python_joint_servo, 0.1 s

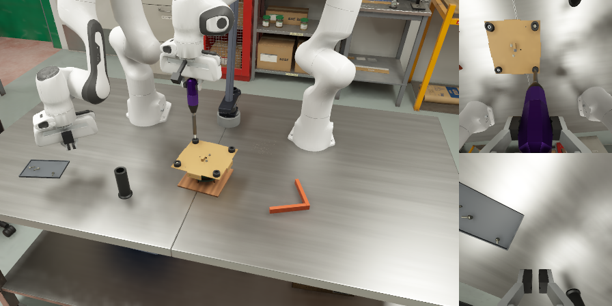R joints -29 4 13 156 -2 20 -52, 445 -462 863, 0 0 -100, -63 78 0, 8. L joints 48 -12 11 133 3 59 49, 305 -50 1083, 0 0 -100, -14 -99 0, 34. Camera 1357 329 1653, -77 -19 -61, -24 97 1
right.servo_j([-0.504, 0.069, 0.233, 2.730, -0.042, 0.348, -0.911])
right.gripper.move(0.008)
left.servo_j([0.835, -0.202, 0.189, 2.317, 0.046, 1.021, 0.860])
left.gripper.move(0.034)

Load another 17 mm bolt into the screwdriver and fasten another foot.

right.servo_j([-0.554, 0.115, 0.226, 2.693, -0.068, 0.338, -1.208])
right.gripper.move(0.009)
left.servo_j([0.835, -0.202, 0.189, 2.315, 0.046, 1.025, 0.860])
left.gripper.move(0.000)
